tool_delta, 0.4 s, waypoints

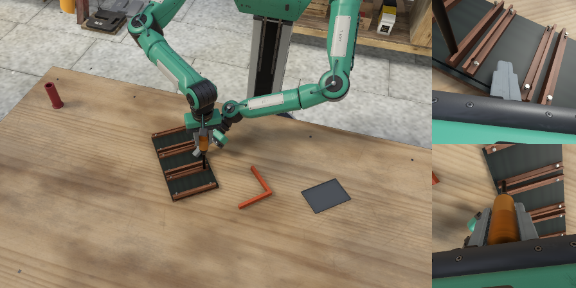R -38 939 790, 0 100 0, -97 0 -23, 33. L -69 1092 856, -66 51 -55, -64 0 76, 0. Base. Camera 1122, 0 77 64, 100 0 0

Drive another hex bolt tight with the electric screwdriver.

R500500501501501500490 L490499504500497500503
